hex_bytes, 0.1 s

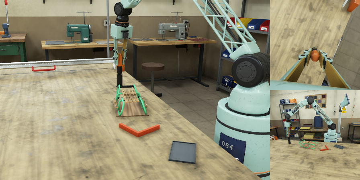R -100 369 1825, -8 99 13, 83 -1 56, 33. Base. Camera 547, 0 30 95, 100 -1 0

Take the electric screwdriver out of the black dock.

8157FA780800800800FF7800800800
